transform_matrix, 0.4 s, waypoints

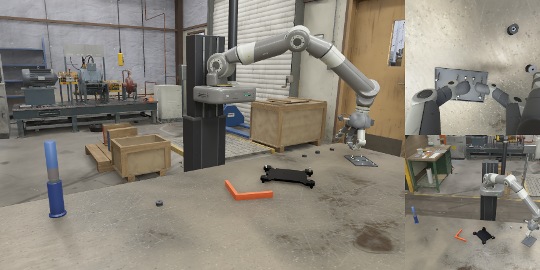R 545 434 53, -7 -10 -99, -83 57 0, 8, tips 0 -17 158, 30 125 157, 0 14 160, -30 125 157. Base. Camera 1342 -880 426, -84 50 -22, 51 86 0
matrix: -0.560 -0.825 -0.075 0.545 -0.819 0.565 -0.102 0.434 0.126 0.004 -0.992 0.053; gripper: 0.008; thumb: 0.000 -0.017 0.158; index: 0.030 0.125 0.157; middle: 0.000 0.014 0.160; ring: -0.030 0.125 0.157
base: 0.000 0.000 0.000

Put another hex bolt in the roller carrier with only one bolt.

matrix: -0.576 -0.815 -0.060 0.546 -0.812 0.579 -0.068 0.446 0.090 0.010 -0.996 0.049; middle: 0.000 0.015 0.160; ring: -0.030 0.124 0.157
